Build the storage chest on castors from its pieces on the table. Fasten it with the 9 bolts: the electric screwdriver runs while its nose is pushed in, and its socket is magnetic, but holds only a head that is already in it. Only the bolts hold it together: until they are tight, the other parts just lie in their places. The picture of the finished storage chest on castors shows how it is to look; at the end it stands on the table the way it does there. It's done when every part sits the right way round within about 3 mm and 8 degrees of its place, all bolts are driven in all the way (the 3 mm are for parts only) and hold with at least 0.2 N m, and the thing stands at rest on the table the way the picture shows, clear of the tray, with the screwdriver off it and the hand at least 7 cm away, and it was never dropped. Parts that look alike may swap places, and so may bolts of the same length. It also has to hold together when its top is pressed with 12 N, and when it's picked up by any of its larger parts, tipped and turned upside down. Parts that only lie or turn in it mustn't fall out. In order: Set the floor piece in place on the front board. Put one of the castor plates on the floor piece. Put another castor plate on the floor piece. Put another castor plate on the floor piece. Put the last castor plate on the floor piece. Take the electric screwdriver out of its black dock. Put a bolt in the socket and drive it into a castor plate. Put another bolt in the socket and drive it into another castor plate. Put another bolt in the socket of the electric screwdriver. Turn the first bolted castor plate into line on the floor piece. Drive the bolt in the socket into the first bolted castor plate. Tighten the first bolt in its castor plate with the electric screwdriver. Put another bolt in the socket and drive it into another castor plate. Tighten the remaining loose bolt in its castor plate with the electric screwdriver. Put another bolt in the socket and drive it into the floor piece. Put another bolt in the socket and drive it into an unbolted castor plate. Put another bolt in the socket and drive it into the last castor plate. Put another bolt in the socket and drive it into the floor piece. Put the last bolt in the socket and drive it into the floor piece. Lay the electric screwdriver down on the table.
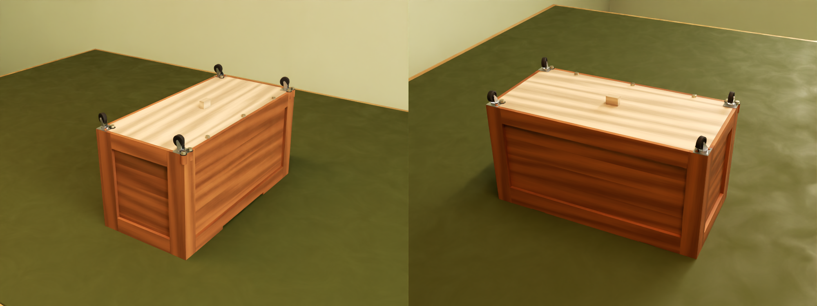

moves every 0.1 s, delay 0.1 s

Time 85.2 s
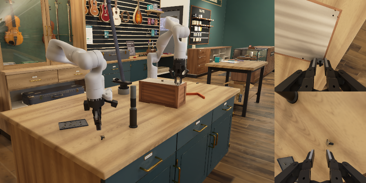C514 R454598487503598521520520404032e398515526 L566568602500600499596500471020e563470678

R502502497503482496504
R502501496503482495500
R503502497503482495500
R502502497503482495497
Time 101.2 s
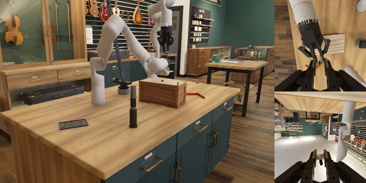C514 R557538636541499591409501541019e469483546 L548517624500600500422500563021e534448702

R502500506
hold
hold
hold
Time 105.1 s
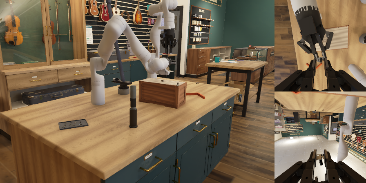C514 R558538638542500591409501542019e470483546 L556522635502600496425504566021e536442717

L504509504499500500500
L501506500
hold
hold
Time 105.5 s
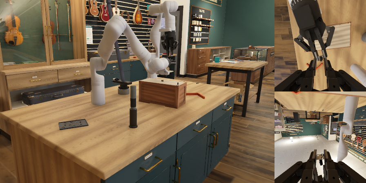C514 R558538638542500591409501542019e470483546 L557524636502600495425505566021e536441718

hold
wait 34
L500501501
L500504501500501501500
L500508502
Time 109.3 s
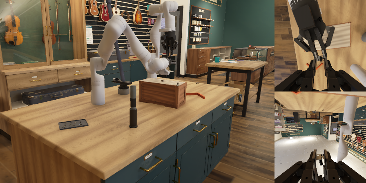C514 R558538638542500591409501542019e470483546 L557525636502600495425504566021e536441718

L500510501
L499510500
L500508500
L500506500
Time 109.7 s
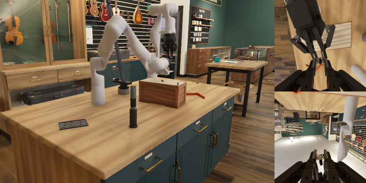C514 R558538638542500591409501542019e470483546 L557529637501600495425504566021e536441718

hold
hold
L500500500500500501479
hold
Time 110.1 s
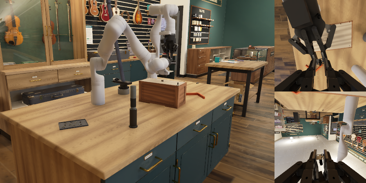C514 R558538638542500591409501542019e470483546 L557530637501600495425504566021e536441718

L500500500500500500500
L500500500
hold
hold
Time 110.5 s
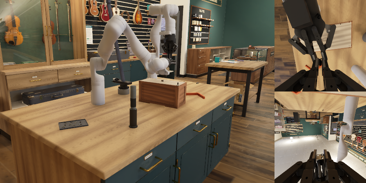C514 R558538638542500591409501542019e470483546 L557530637501600495425504566008e536441718

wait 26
R500500500500500500517
hold
hold
hold
hold
hold
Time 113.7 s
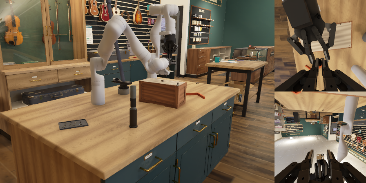C514 R558538638542500591409501542036e470483546 L557530637501600495425504566008e536441718

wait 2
R500500499 L500499500
R497500493 L499495500500502500500
R493500485 L498492501500505500500
R487502473499501501500e482493496 L496494503500510499500
R481503465497502503500 L494500505501515499500
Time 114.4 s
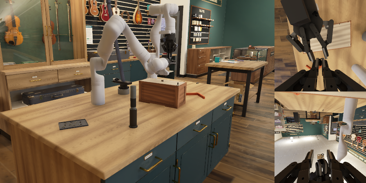C514 R556538634542500591409501542036e466482545 L556527637501600495429504570008e536441719

R477502457493504506500e465471509 L492503505501519499500
R475501457489506509500 L493504505501519499500
R477502460487508511500 L493505505500519499500
R480504463487509511500e470459534 L493506505500519499500
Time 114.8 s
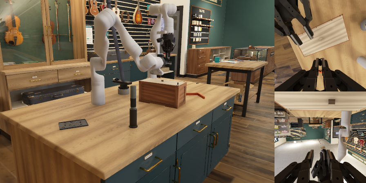C514 R546539617548515586413497549036e450468551 L553529639501600496450504586008e537441721

R481504465487510511500 L493506505500519499500
R481504464487511510500 L492506504500520500500
R481504463488512509500e480469541 L492506504501520500500
R481504463488512509500 L492506505501519499500
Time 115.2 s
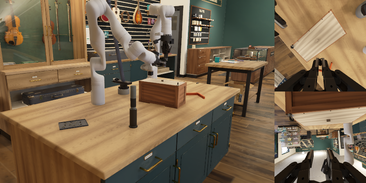C514 R538540601557537573422495563036e440453567 L549531641501600496477504597008e537440722

R481504465489512508500 L493506505500519499500
R483505467490513507500 L492506505500519499500
R486504471491511505500 L493505505500519499500
R489501480493508503500e496488526 L492506506501519499500
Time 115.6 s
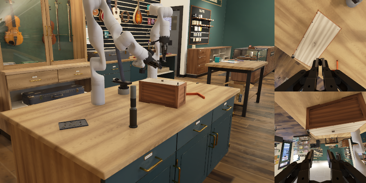C514 R530542586564553555436498577036e434445581 L546534643501600497504503600008e537440724

R492500486495506502500 L493505504500519500500
R495500492497504502500 L492506504500519500500
L492505504500519500500
R499501499 L492504504501520499500
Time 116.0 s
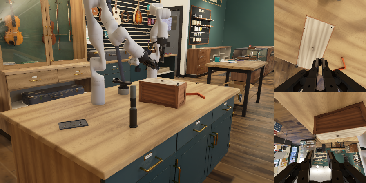C514 R527542581566559547442501581036e433443587 L542536645501600497532503595008e537439726

R500500500 L492504504501520499500
L492505505500519499500
L492506506500519500500
L493505505500519500500
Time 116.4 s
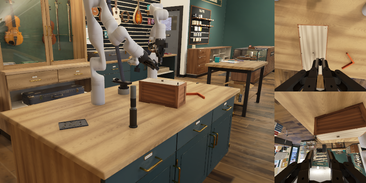C514 R527543581566559547442501581036e433443587 L538538647502600497558501582008e538439727

L493505505501519500500
L492505505500519500500
L492506505500519500500
L492505505500519500500
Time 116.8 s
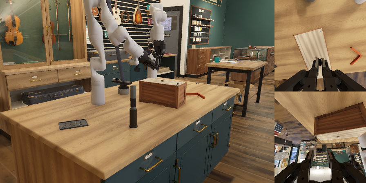C514 R527543581566559547442501581036e433443587 L535541650501600498578501562008e538439728

L493506505501519499500
L492506504500520499500
L492506504500520500500
L493505505500519500500
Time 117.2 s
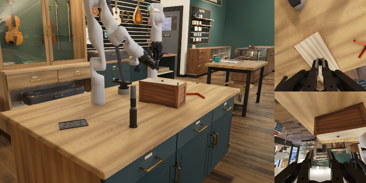C514 R527543581566559547442501581036e433443587 L532543652501600498593500537008e538439728

L493505505500519500500
L493506504500519500500
L492506504501519500500
L492506505501519500500
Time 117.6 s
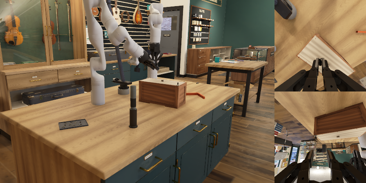C514 R527543581566559547442501581036e433443587 L529546655501600498600499510008e538439729

L492505505500520500500
L492505505500519500500
L492505505500519500500
L492506505501519500500
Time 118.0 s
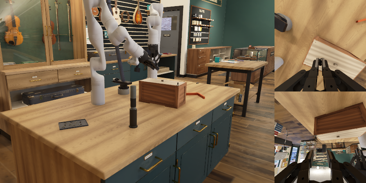C514 R527543581566559547442501581036e433443587 L526548657501600498598499481008e539439729

L493506504500519500500
L492506504500519500500
L493505505500520500500
L493505505500520500500
